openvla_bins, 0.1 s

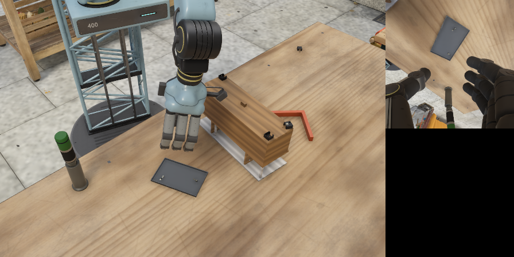R -44 10 956, -20 72 67, 5 69 -73, 67, tips 0 -50 176, 30 40 178, 0 40 178, -30 40 178. Base. Camera 1638, 0 -71 -71

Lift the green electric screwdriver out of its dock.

112 132 128 128 132 132 105 128 127 128 128 128 128 128 128 128 128 128 128 128 128 128
